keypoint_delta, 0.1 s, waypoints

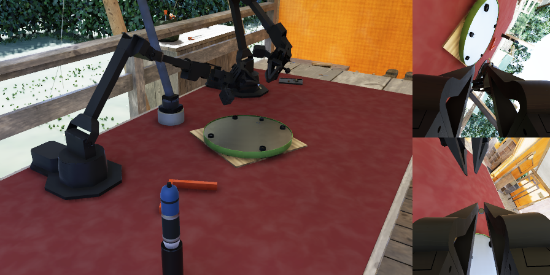R 184 445 1399, 93 30 22, 37 -75 -55, 8. L 241 445 1472, -43 38 -82, 14 -87 -48, 19. Camera 589, 0 43 90, 100 0 0

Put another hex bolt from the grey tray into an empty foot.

R517492482495513494494524495 L519499517482512513492505509
